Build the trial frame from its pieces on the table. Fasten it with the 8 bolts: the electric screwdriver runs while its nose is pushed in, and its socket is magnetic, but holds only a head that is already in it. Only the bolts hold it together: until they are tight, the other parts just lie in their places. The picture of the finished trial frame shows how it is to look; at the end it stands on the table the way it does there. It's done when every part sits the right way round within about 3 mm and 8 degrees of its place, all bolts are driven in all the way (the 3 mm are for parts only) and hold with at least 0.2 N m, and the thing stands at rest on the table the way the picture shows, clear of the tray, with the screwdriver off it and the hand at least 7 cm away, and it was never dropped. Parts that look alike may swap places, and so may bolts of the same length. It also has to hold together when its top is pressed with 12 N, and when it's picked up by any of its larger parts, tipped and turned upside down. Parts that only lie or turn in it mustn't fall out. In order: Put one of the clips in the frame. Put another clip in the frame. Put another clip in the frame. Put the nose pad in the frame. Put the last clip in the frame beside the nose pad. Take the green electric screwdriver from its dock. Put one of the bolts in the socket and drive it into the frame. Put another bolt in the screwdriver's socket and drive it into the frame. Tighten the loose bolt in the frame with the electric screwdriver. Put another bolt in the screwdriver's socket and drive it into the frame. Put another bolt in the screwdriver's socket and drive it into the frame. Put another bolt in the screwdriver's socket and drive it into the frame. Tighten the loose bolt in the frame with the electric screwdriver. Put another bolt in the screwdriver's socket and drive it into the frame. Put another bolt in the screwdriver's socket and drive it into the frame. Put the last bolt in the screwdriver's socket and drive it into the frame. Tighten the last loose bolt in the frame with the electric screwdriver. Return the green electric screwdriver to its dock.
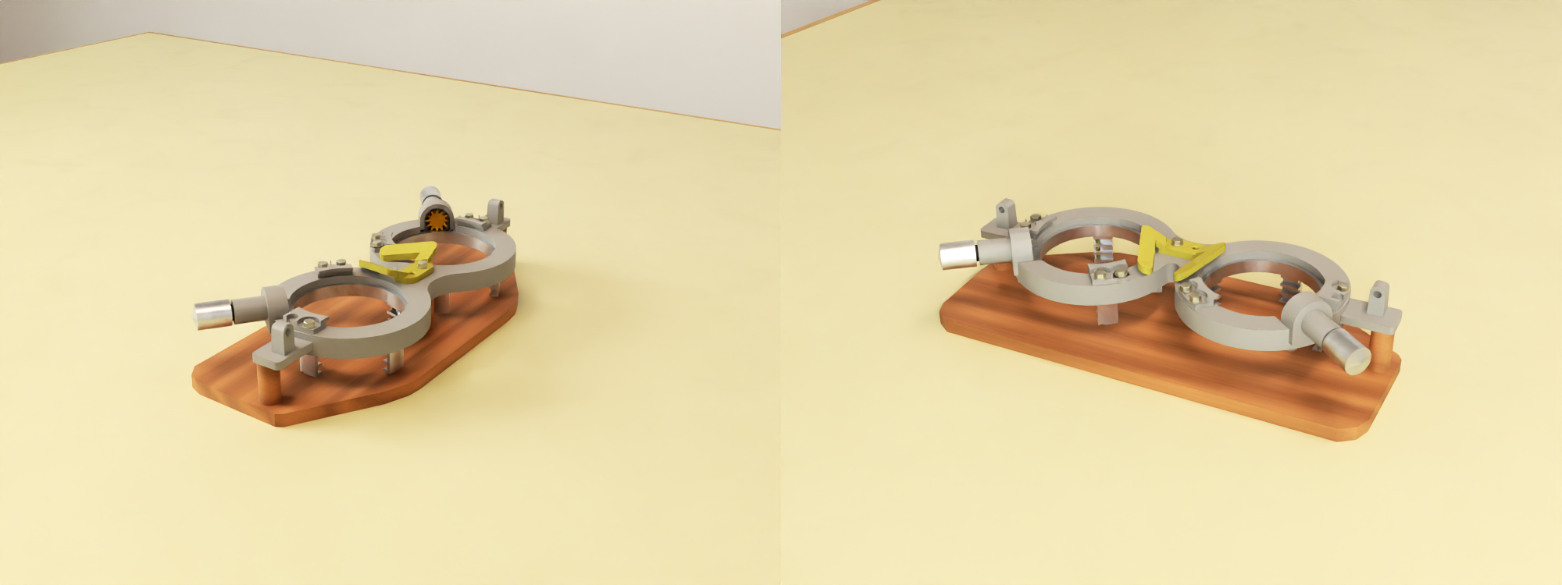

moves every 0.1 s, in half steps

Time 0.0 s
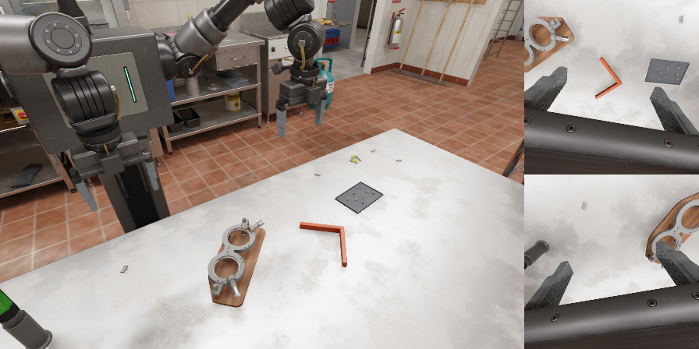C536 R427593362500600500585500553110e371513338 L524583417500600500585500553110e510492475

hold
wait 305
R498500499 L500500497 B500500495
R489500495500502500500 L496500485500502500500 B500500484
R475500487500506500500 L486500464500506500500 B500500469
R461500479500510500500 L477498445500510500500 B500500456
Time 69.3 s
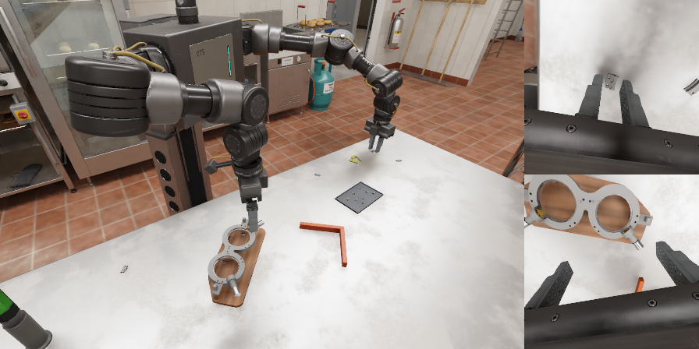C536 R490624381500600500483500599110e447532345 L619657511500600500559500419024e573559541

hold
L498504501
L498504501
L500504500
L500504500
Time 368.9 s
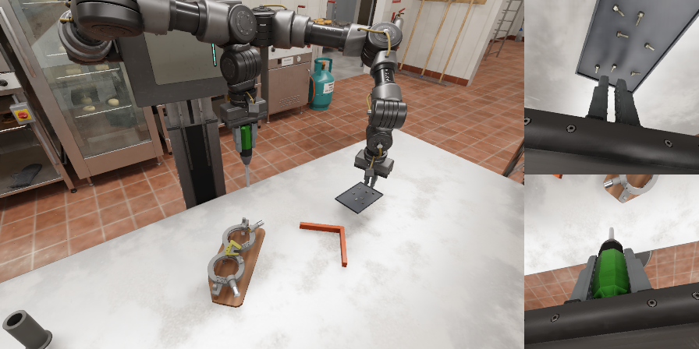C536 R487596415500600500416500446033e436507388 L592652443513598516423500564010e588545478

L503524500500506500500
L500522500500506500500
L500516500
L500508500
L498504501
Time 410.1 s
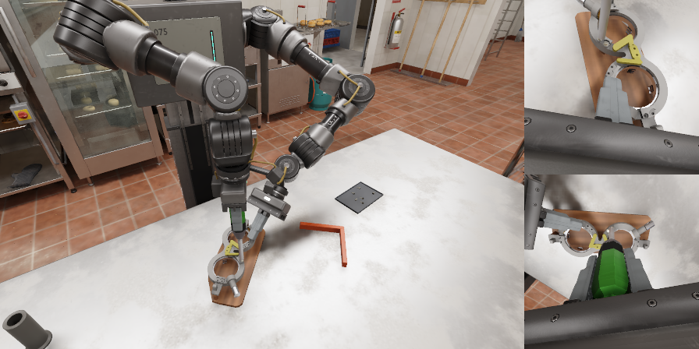C536 R484613362500600500505500400033e430517380 L490647379453564439421500561000e568576457

R500502500
hold
hold
hold
hold
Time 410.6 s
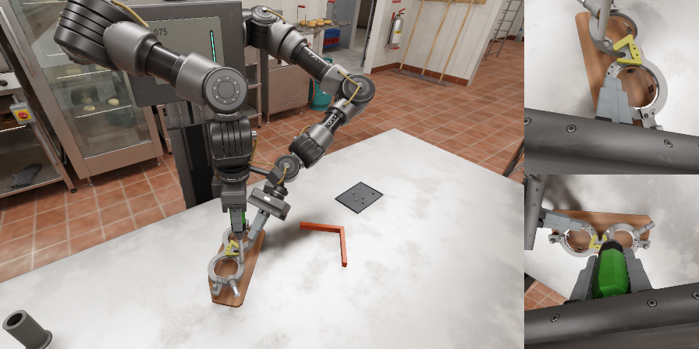C536 R484614362500600499505499400033e430518380 L490647379453564439421500561000e568576457

hold
hold
hold
R500500500
R499504498
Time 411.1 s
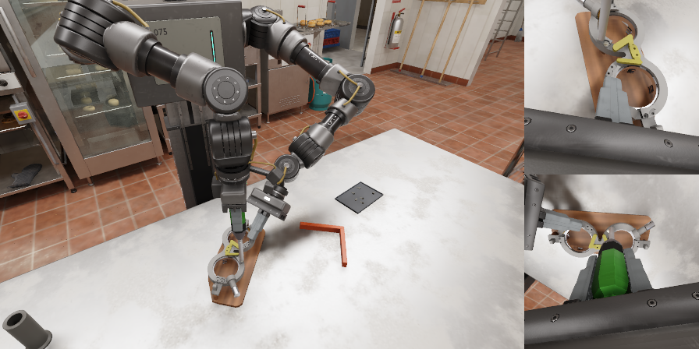C536 R484614362500600499505499400033e430518380 L490647379453564439421500561000e568576457

R499506498
R500508500
R500510500
hold
hold
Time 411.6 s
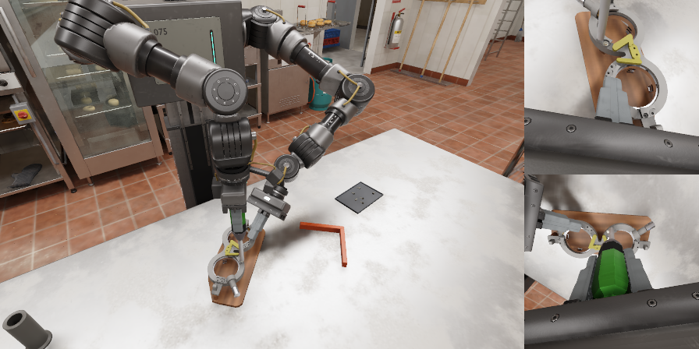C536 R485614362500600499505499400033e430518380 L490647379453564439421500561000e568576457

R499508498
hold
hold
hold
hold
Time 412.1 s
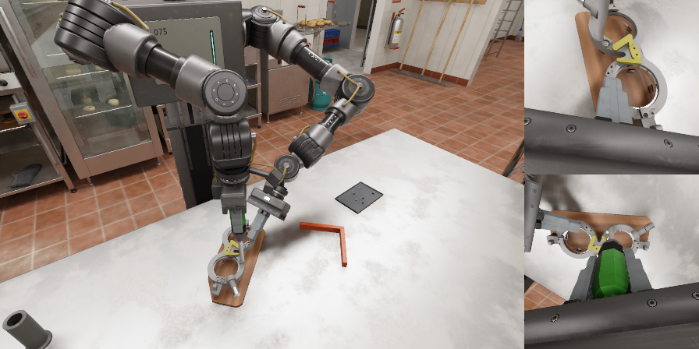C536 R484615362500600499505499400033e430518380 L490647379453564439421500561000e568576457

hold
hold
hold
R498508501
hold
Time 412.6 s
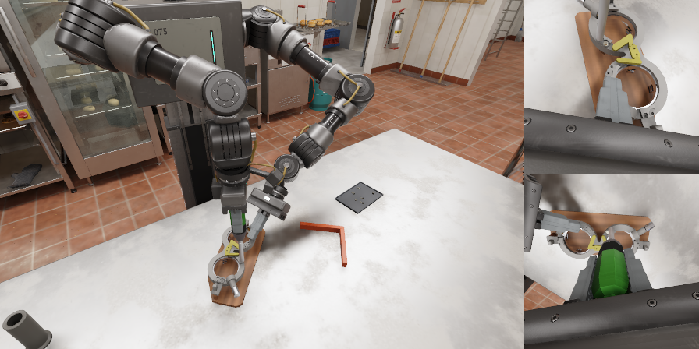C536 R484615362500600499505499400033e430518380 L490647379453564439421500561000e568576457

hold
R500508500
hold
hold
hold
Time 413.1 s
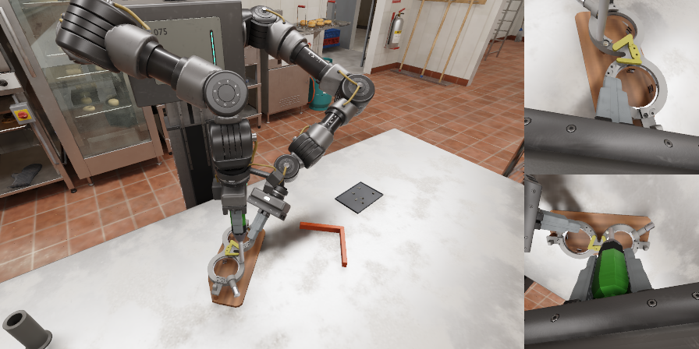C536 R485615362500600499505499400033e430519380 L490647379453564439421500561000e568576457

hold
hold
hold
R500508500
hold
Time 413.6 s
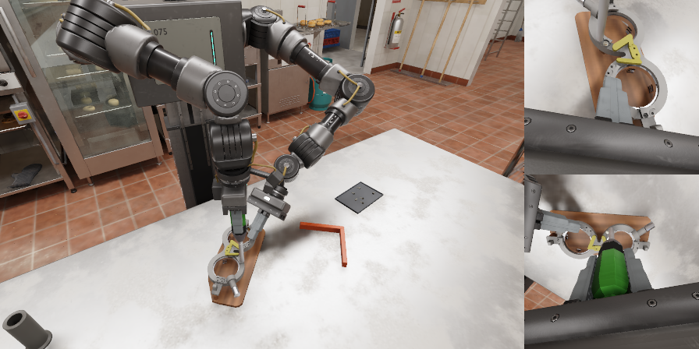C536 R485615362500600499505499400033e431519380 L490647379453564439421500561000e568576457

hold
R500508500
hold
hold
hold
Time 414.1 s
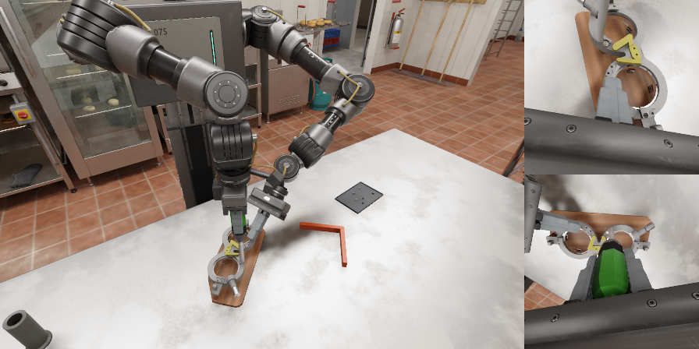C536 R485615362500600499505499400033e431519381 L490647379453564439421500561000e568576457

hold
R498508501
hold
hold
R500508500
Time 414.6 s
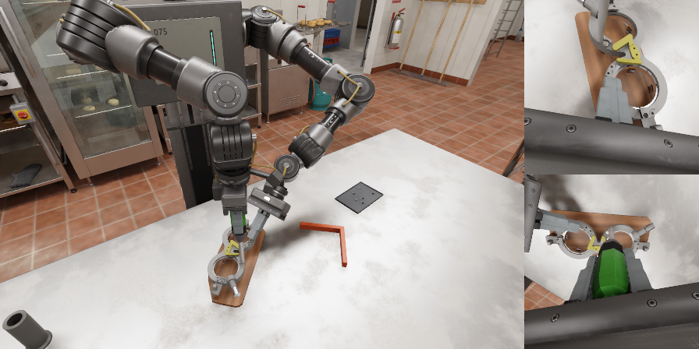C536 R485615362500600499506499400033e431519380 L490647379453564439421500561000e568576457

hold
R498508501
hold
hold
R500510500
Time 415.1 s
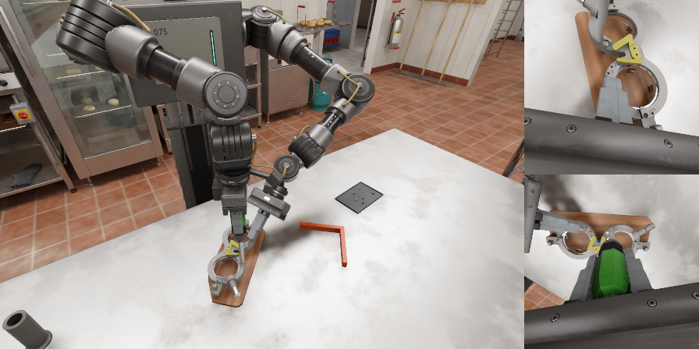C536 R485615362500600499505499400033e431519380 L490647379453564439421500561000e568576457

hold
hold
hold
hold
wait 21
R498506501
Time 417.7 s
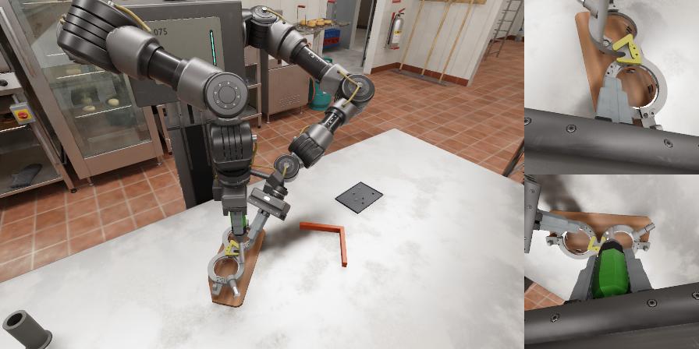C536 R485616362500600499505499400033e431519380 L490647379453564439421500561000e568576457

R498502501
R498498501
R498494501
R498492501
R498486501
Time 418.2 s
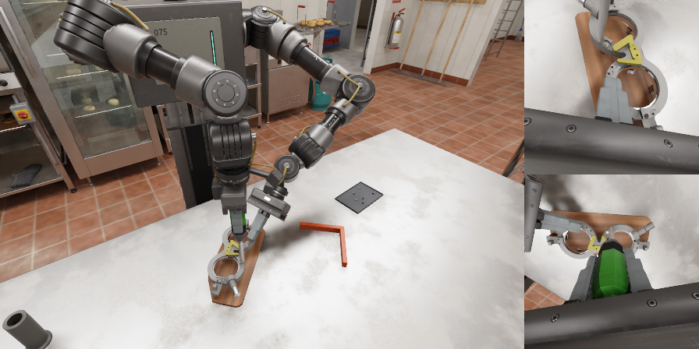C536 R485615362500600499505499400033e430518380 L490647379453564439421500561000e568576457

R498484501
R498488501
R500490500500502500500 L503504503
R503486503500504500500 L506498508
R502480514500510500500 L513488515503498500500
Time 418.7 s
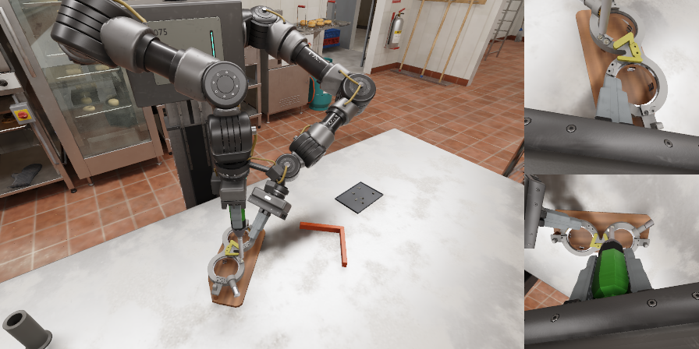C536 R485611363500600500502500400033e430516380 L491647380453564440421500561000e569575457

R501472533500518500500 L522480523507498502500
R502468556500530500500 L534478532514496504500
R502468574500540500500 L549482540522490508514
R502472590500550500500 L564490548532486510510
R504474598501556502500 L576498554541482512500e534450529
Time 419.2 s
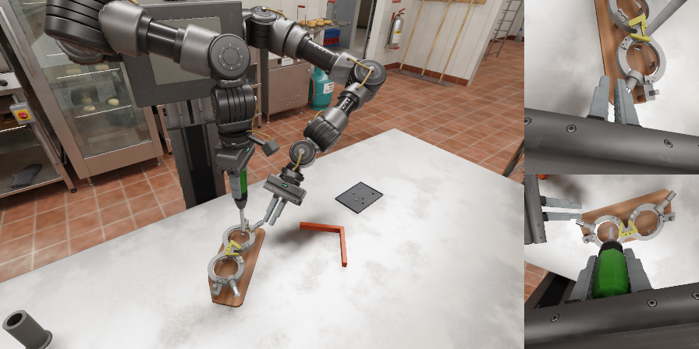C536 R485603381500600499467499406033e427512380 L504642390454573449416483552014e577567464

R505476603503558500500 L584504557547478513500
R506478604502558499500e519478520 L588508562550474510500
R506478604500556500500 L588508565552472506500
R505478597501552502500e529486525 L588508562551472505500
R504482580503546500500e525482526 L590510561549470503500
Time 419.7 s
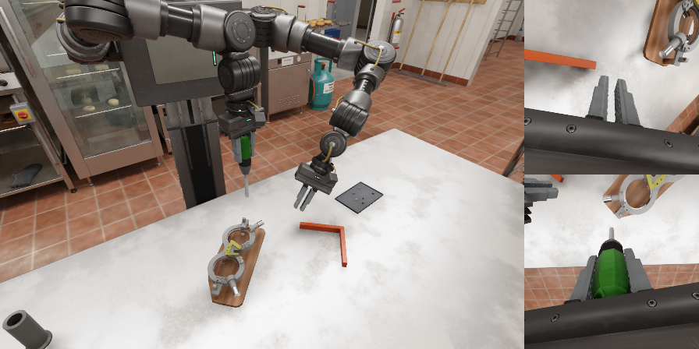C536 R487598406500600500428500431033e433508385 L525644405456586472410461520010e584556472

R503488560500534500500e520476527 L591510562550470500500
R502490537500522500500 L588510562550470498500
R501492520501514502500 L585508562550468495500
R498496507 L588506565549466490500e502476493
L592506567548468489500
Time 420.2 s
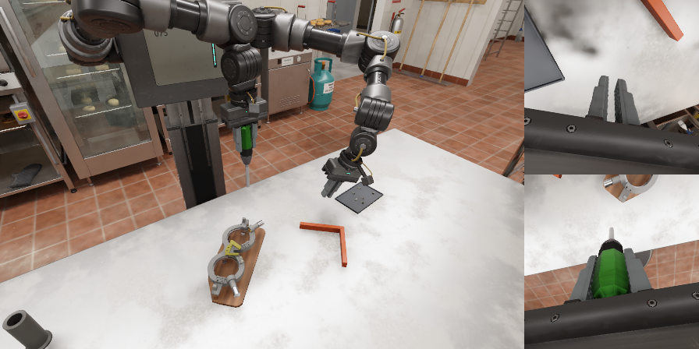C536 R487596415499600500415499447033e436505389 L551646424464593504411467470010e586550474

R500498500 L591506562545468486500
L587506561544468484500
L576508554538472484500
L564510546531476484500
L549512534524482485500
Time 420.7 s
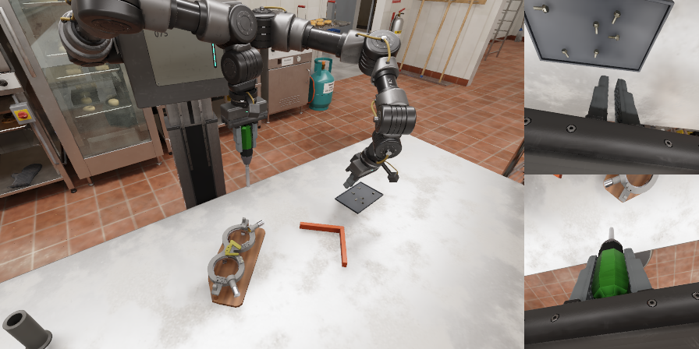C536 R487596415499600500415499447033e436505389 L572649439472592527420493440010e585549470

L532514520517488489500
L516512510509496495500
L507508505
L501504502502500499500
hold
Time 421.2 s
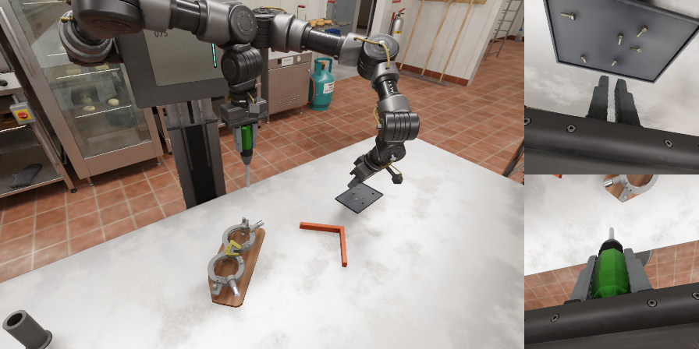C536 R487596415499600500415499447033e436505389 L575651441474591532422500437010e583551467

hold
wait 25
L500502500
L501506502
L501512502
L500520500
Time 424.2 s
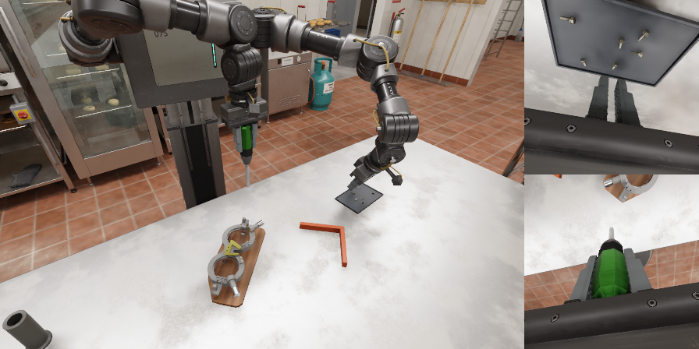C536 R487596415499600500415500447033e436505389 L576652441474591532422500437010e583552466

L498524501
L498522501
L501514502
L500508500
L498504501
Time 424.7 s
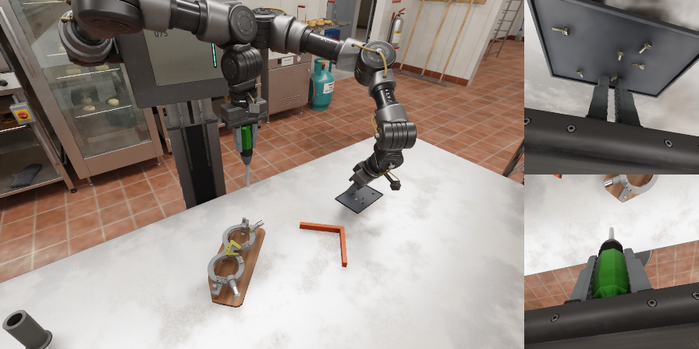C536 R487596415499600500415499447033e436505389 L576657441474591532422500437010e581555465

hold
hold
L500500500500500500490
hold
hold
hold
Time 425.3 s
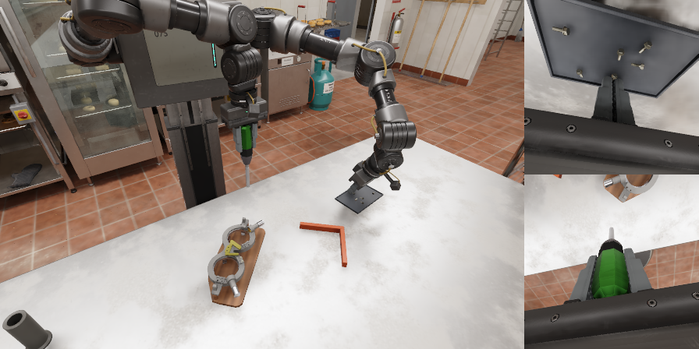C536 R487596415499600500415500447033e436505389 L576657441474591532422500437002e581555465

hold
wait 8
L500498503
L500494503
L493486498497502503500
L483478496494506505500
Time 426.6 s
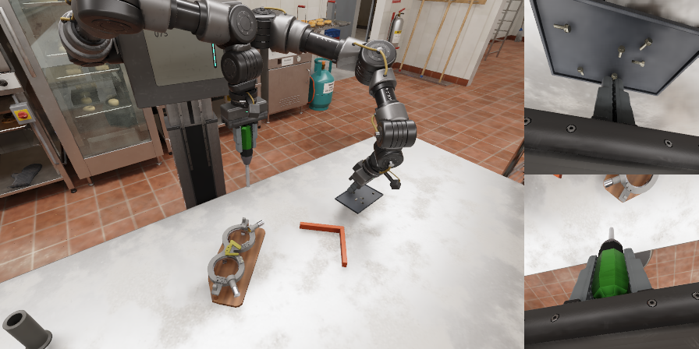C536 R487596415499600500415499447033e436505389 L576657441474591532422500437002e582554466

L467476491485514510500
L449474485477520516500e519476536
L428478482467528522500
L411484478458536525500
L403486474451540525500
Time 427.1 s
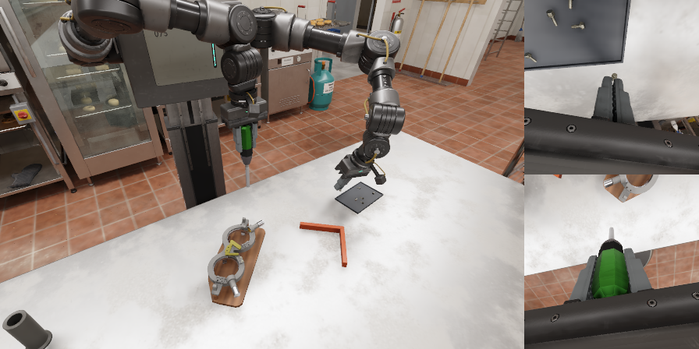C536 R487596415499600500415500447033e436505389 L562651438466592518413477455002e587550476

L396484472447542523500
L398484471443542519500
L398484468440542516500
L395486468439540511500e502520527
L393486472440538509500
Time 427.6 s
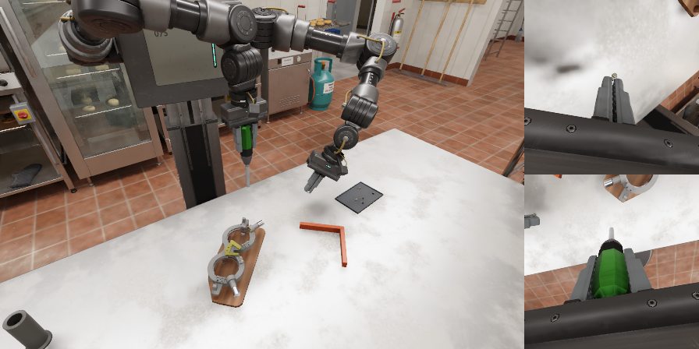C536 R487596415499600500415500447033e436505389 L535647430452587488412453511002e589554487

L395486473437536506500
L395486473433536501500
L399484472435532497500
L402482472438528494500
L410482470447522492500e479548484
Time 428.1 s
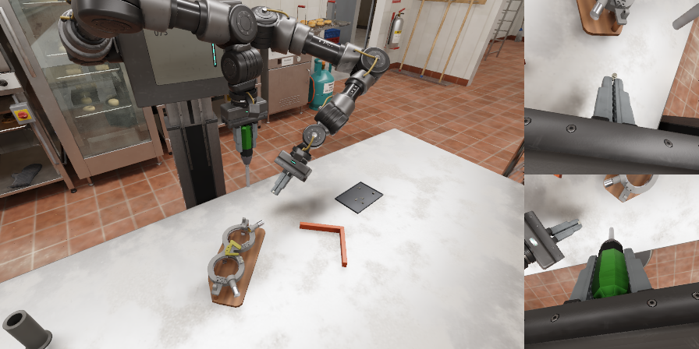C536 R487596415499600500415499447033e436505389 L504642421442569456427478565002e587566489

L423486470457516492500
L439490473469512494500
L454492476482506497500
L472492482490502498500
L484496493
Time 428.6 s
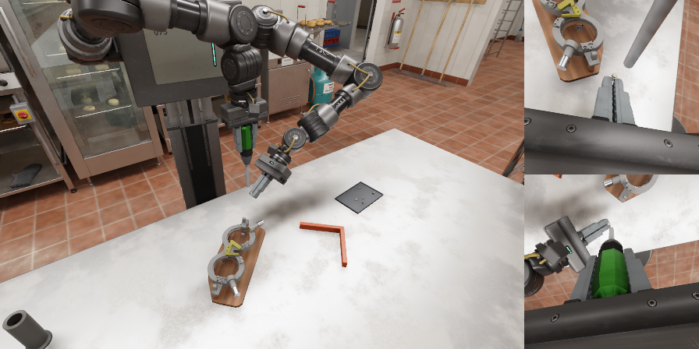C536 R487596415499600500415500447033e436505389 L489639414440559446433500574002e582574483

L492498496
hold
hold
hold
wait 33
R500500500
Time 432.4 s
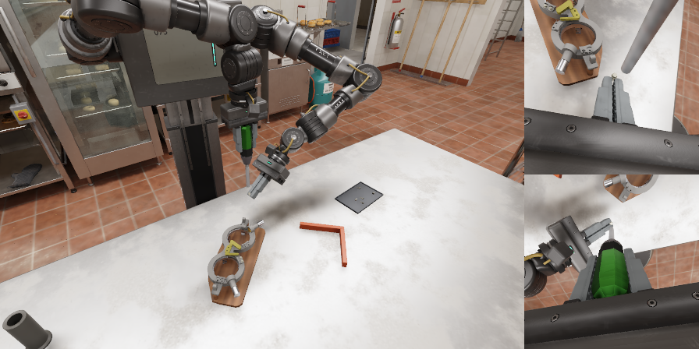C536 R487596415499600500415500447033e436505389 L488639414440559446433500574002e581575482

R500502497
R502506496
R502512493
R502514493
R502514496
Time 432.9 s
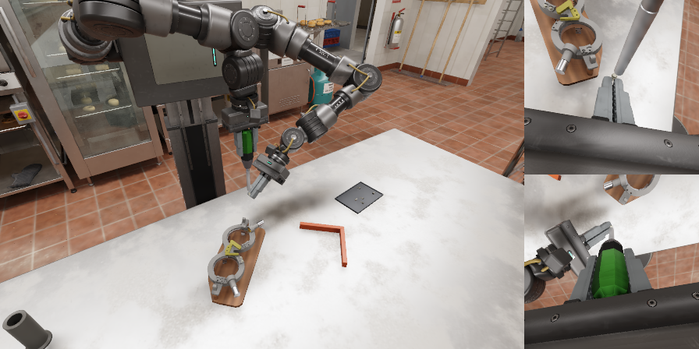C536 R488599414499600500415499447033e437507389 L488639414440559446433500574002e581575482

R500510497 L501498502
hold
R498500501
R498498501
hold
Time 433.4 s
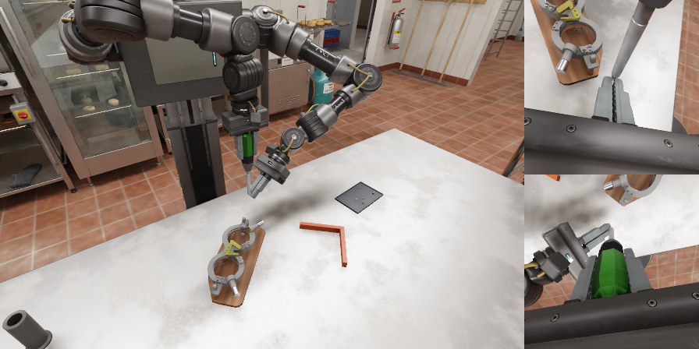C536 R488601413499600500415500447033e437509388 L489639414440559446433500574002e581574482

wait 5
R500500500
R503502500
R503502500499488498500
R500502500499470498500
R500500500500442500500e501484507
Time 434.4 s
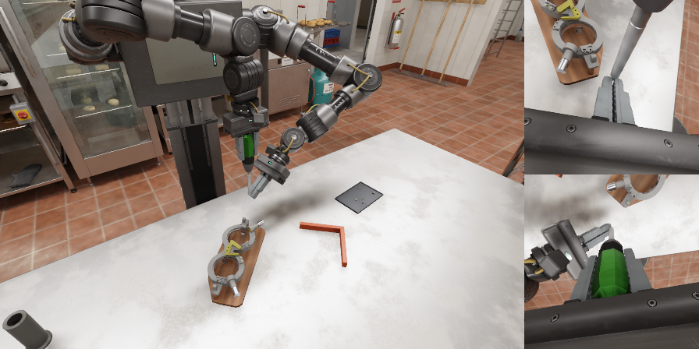C536 R488602413500600500421500438033e437508389 L489639414440559446433500574002e581574482

R500500500500416500500
R500498500499402498500
R500498500500398497500
R500498500500400497500e502474514
R500500500499398498500 L497498500
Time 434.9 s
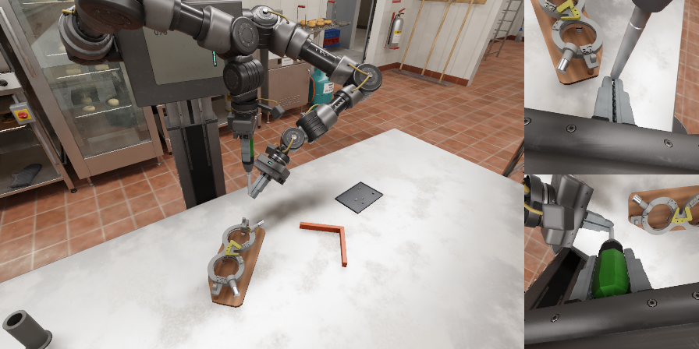C536 R488602413499600500498500400033e438502392 L489639414440559446433500574002e581574482

R500498500499400498500
R501498502500406497500
R500496500500424497500
R500496500500444500500
R502496499500468500500
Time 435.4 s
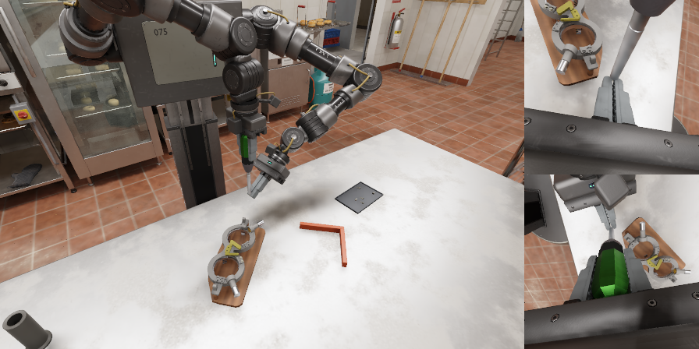C536 R488602413500600500565500424033e439498395 L488638414440559445433500574002e581574482

R500496500500488497500
hold
hold
hold
hold
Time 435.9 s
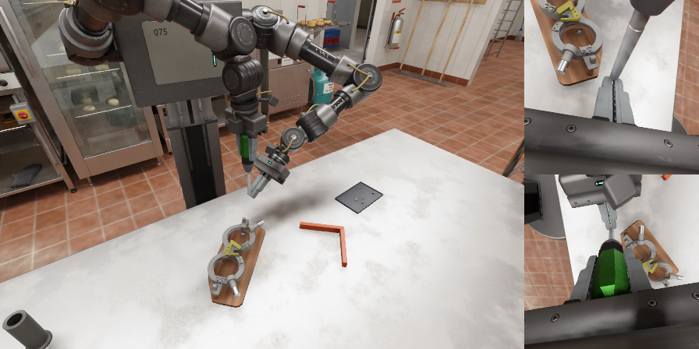C536 R488602413500600500572500431033e439497395 L488638414440559446433500574001e581574482

L498502501500500500514
L498502501500500500511
hold
hold
L500500500498500501500
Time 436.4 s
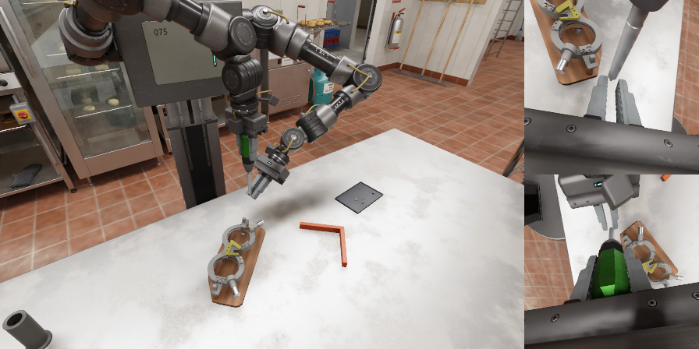C536 R488601413501600500572500431033e438497395 L488639414440559446433500574012e581575482

L503502500497500503500
R500496500 L504506502495500507500
R500492500 L505512503491500510500
R498488501 L505516506486500514500
R500482503 L505516506484500516500
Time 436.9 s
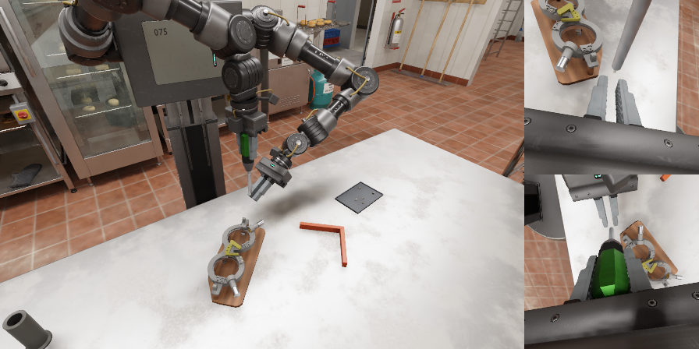C536 R488600413500600500572500431033e438497395 L489641415436550442433500574012e581578487

R498482501 L505514506487500513500
R500484500 L504510505492500509500
R500490500 L501506502495500507500
hold
hold
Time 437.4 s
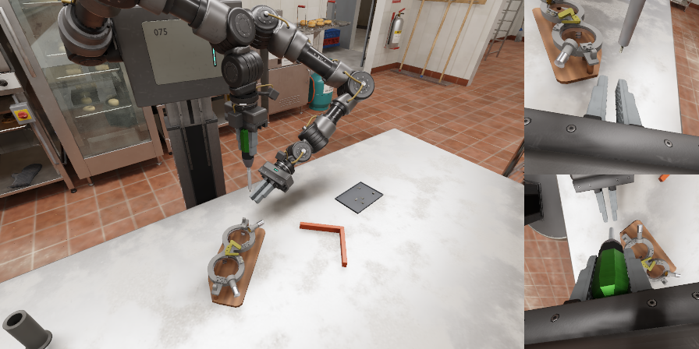C536 R488598413500600500572500431033e437495396 L490644415432541439433500574012e580582491

hold
hold
hold
hold
hold
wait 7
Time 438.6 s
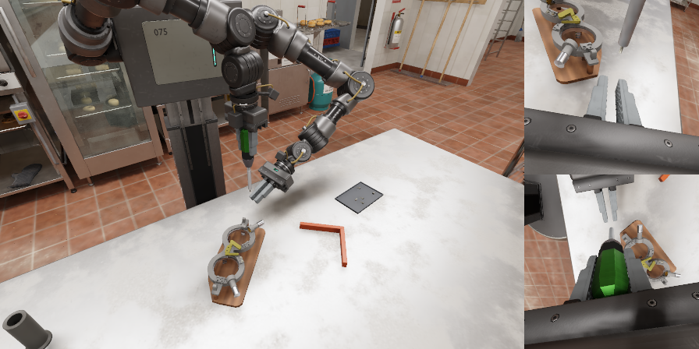C536 R488598413500600500572500431033e437495396 L490644415432541439433500574012e580582491

hold
hold
hold
hold
hold
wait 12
